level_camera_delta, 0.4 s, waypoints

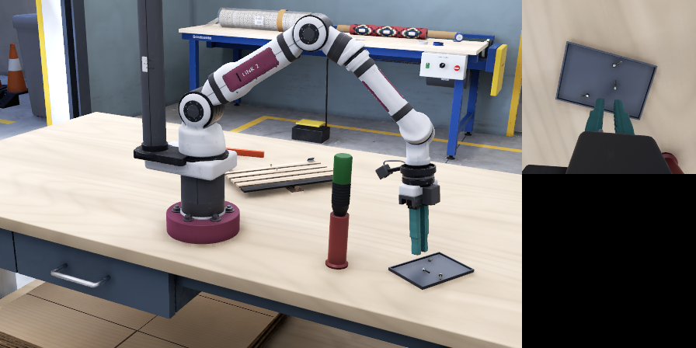R 335 553 1188, 9 99 -10, -75 0 -66, 13. Camera 600, 1 32 95, 100 -2 0

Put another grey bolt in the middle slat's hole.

R504523483497497498500
